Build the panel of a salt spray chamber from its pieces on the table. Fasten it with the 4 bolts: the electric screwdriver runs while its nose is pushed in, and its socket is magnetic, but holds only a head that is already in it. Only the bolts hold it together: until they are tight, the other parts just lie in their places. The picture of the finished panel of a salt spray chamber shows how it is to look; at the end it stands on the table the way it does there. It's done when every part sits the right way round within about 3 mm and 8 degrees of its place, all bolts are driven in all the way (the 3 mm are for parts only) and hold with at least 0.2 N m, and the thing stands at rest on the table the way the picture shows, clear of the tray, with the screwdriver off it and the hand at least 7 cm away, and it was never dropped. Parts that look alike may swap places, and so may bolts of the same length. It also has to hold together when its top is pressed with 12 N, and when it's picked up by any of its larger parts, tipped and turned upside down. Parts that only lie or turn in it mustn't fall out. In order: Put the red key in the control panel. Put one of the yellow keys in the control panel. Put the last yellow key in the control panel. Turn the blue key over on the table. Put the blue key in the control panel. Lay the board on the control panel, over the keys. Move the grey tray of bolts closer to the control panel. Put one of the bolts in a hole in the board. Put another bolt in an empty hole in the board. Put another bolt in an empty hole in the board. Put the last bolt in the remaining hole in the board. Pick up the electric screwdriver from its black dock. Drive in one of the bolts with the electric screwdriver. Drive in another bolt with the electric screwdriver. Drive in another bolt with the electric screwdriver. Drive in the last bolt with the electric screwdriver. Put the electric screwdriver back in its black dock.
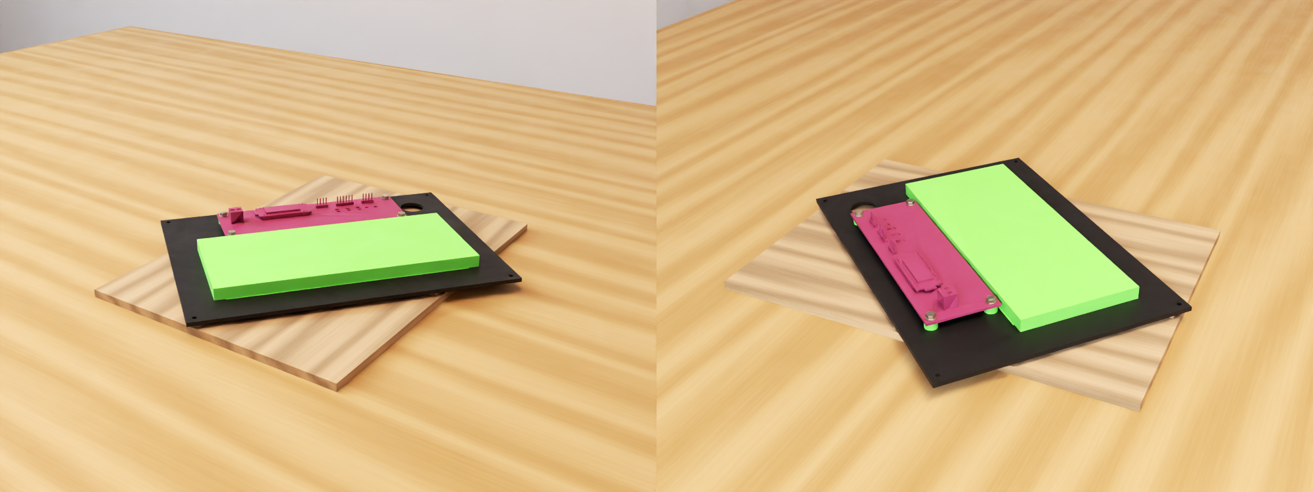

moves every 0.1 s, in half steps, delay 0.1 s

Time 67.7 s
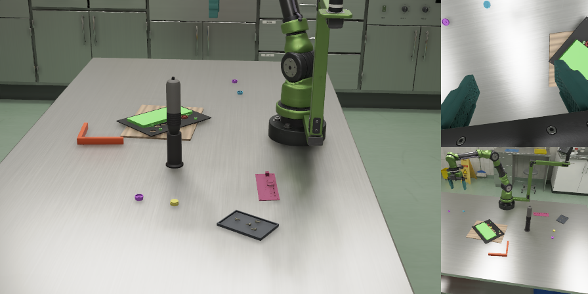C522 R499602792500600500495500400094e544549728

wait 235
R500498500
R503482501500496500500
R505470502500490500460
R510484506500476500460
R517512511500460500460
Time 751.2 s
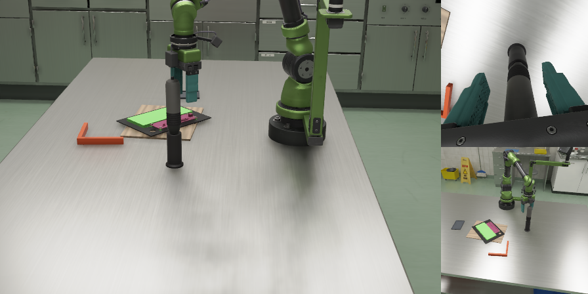C522 R480629655500600499552499414066e543546698

R543478527
R531484520
R521490514
R514494509
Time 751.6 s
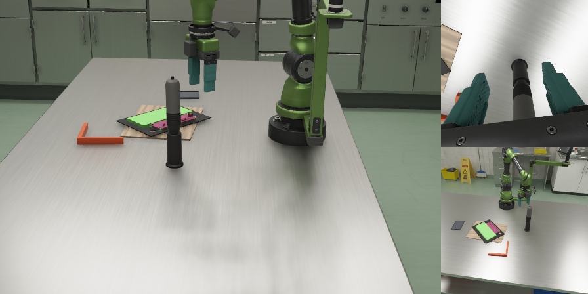C522 R492624662500600498552499415066e556543702

R509496504
R506496503
hold
hold
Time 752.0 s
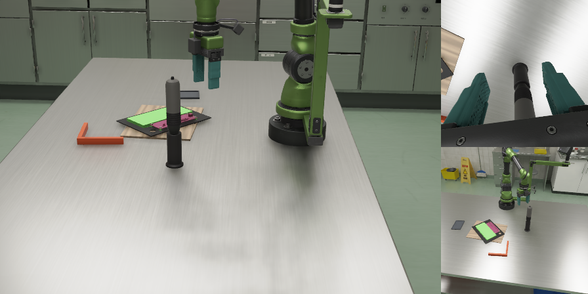C522 R494623664500600499552499414066e559543702

hold
R500500500
hold
hold
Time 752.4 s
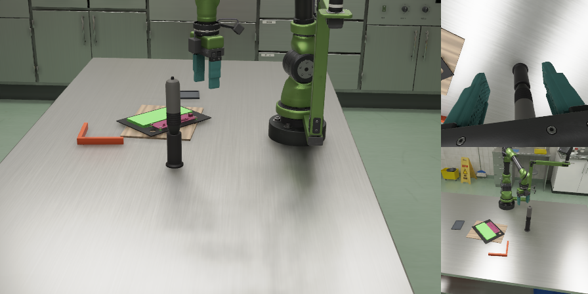C522 R494623664500600499552499414066e559543702

hold
hold
hold
hold
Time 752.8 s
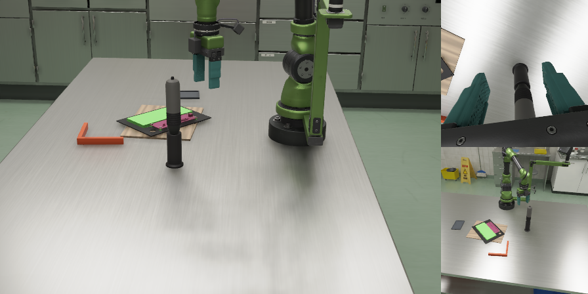C522 R494623664500600499552499414066e559543702

done
